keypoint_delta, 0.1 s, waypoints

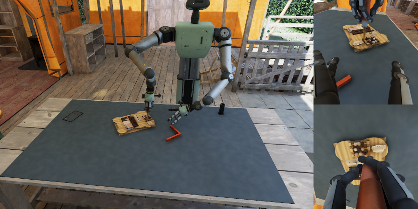R -77 846 1347, -15 99 5, 35 10 -93, 26, tips 0 -14 143, 23 -8 143, 0 30 147, -23 -3 145. L 103 899 1333, -90 42 9, 10 0 100, 126, tips 0 76 145, 23 -102 130, 0 -74 147, -23 -102 129. Base. Camera 987, 0 52 86, 100 0 0

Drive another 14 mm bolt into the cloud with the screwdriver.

R492504502506500489494498518t500524486i500493495m500470492r500493496 L500500500499501499500501499t500500500i500499498 B500500500
